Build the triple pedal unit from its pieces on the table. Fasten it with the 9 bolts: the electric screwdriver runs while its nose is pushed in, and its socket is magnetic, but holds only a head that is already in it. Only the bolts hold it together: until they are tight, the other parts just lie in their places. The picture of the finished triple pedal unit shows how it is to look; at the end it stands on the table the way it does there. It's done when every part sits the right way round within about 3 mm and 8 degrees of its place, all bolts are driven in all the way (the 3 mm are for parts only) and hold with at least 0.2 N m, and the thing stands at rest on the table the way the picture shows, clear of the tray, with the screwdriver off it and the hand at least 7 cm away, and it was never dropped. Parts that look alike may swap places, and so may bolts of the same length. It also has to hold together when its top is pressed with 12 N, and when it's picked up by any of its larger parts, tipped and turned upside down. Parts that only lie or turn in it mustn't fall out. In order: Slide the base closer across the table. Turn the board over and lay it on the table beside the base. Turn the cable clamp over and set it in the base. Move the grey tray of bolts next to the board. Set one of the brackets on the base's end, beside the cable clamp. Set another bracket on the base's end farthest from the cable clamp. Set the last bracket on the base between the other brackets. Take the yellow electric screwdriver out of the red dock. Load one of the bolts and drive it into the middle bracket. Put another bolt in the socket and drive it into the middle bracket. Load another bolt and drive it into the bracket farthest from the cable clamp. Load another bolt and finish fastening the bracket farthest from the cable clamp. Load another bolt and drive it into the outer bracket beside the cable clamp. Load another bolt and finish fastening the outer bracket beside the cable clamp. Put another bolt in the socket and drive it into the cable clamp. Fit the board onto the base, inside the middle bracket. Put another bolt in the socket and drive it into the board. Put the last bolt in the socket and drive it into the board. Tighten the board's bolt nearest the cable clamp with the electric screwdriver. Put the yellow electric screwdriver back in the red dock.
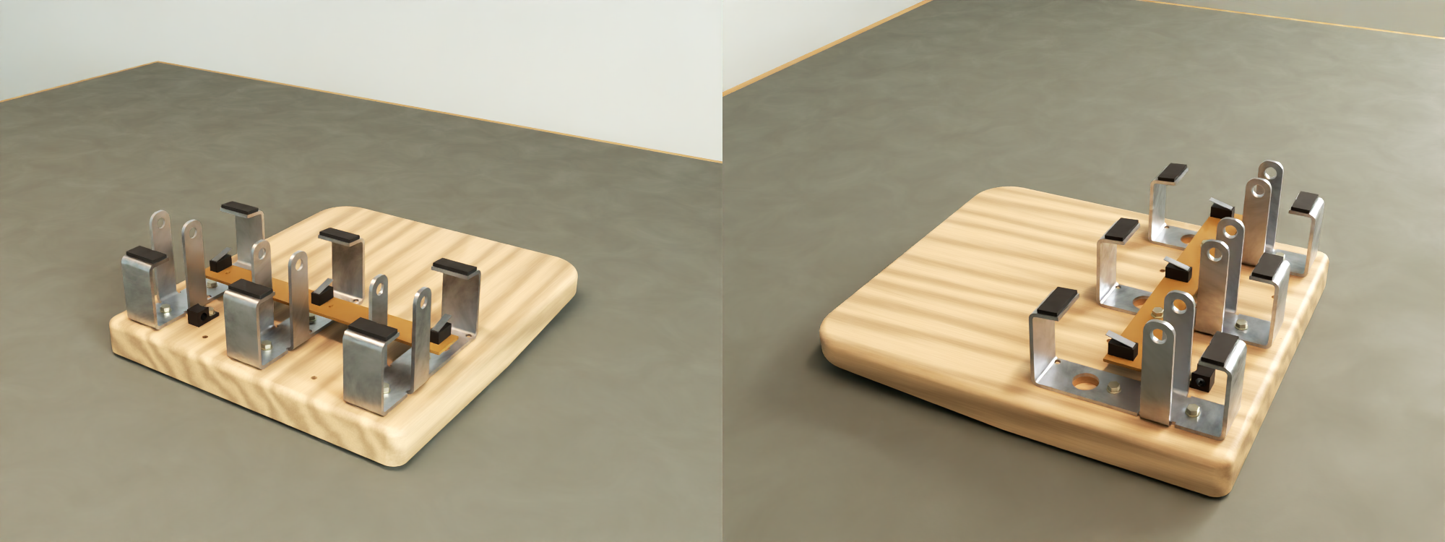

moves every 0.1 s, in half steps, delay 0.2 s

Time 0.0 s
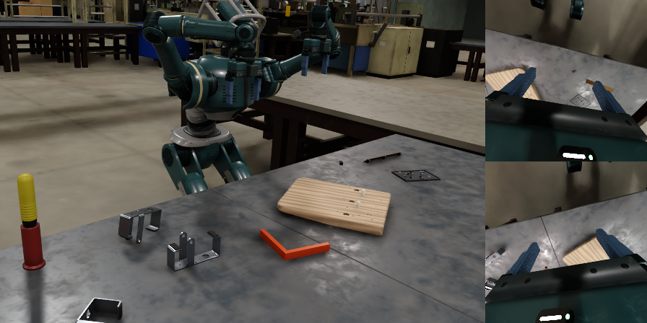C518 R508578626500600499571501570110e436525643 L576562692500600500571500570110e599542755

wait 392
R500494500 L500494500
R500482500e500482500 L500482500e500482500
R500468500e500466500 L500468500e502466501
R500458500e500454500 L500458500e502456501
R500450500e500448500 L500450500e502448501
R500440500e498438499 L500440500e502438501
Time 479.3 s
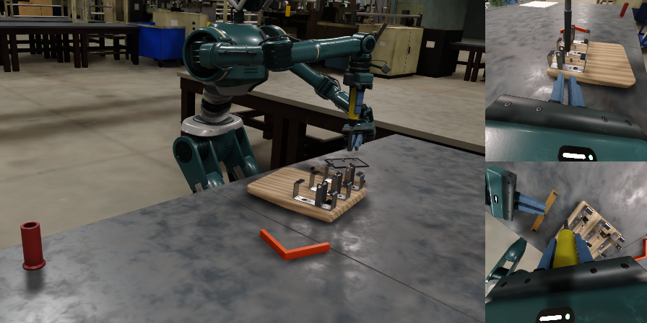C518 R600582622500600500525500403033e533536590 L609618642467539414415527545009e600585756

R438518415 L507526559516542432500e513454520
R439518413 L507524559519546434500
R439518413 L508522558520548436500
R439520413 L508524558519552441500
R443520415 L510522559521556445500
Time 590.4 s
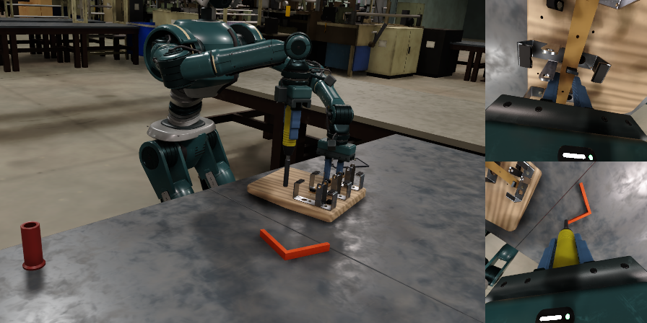C518 R540578529500600499526499403033e468543540 L584633597499600500418500557026e569560669

L500506500499498497500
L500504500
L500502500500500500500
hold
hold
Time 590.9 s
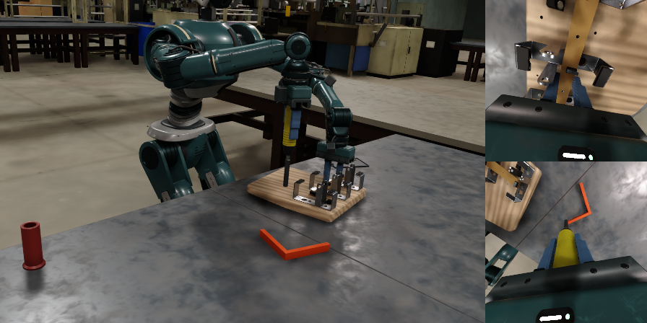C518 R540578529500600499526499403033e468543540 L584635597500600500418500557026e568561668

hold
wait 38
L500500500500500500515
L500500500500500500510
hold
hold
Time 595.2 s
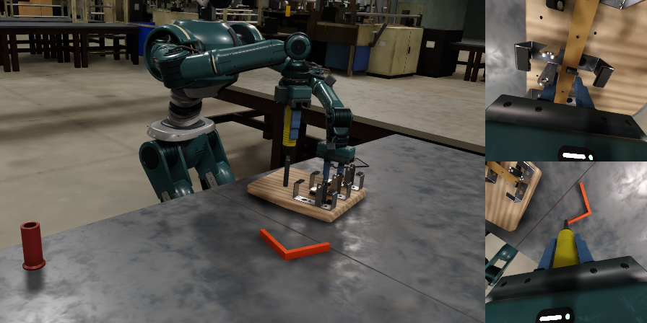C518 R540578529500600499526499403033e468543540 L584635597500600500418500557036e568561668

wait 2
L500496500
L500486500
L502474501
L502456501
L499438502
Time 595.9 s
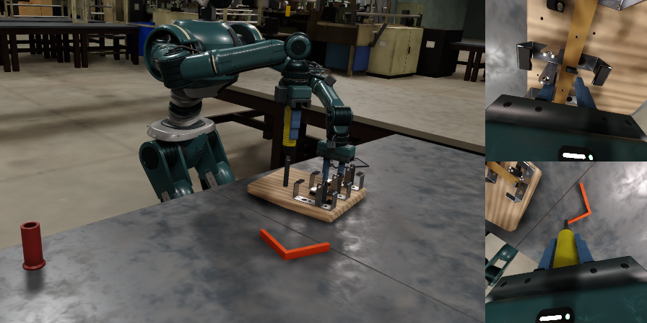C518 R540578529500600499526499403033e468543540 L584633597500600500418500557036e568561668

L499422502
L501422503
L500442500
L500468500
L500486500
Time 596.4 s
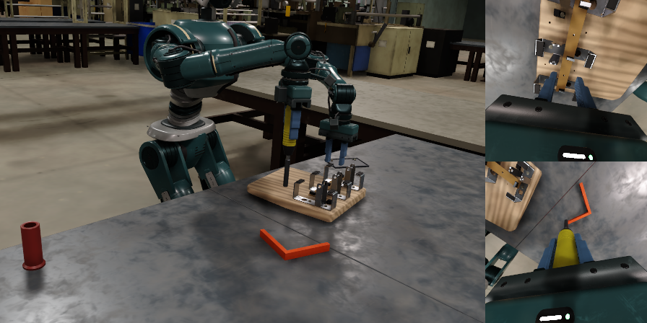C518 R540578529500600499526499403033e468543540 L584615597500600499418500557036e572552671

hold
hold
hold
hold
hold
L500500500
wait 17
L500500500500500500474
L502500504500498500500
L504502512500496500500
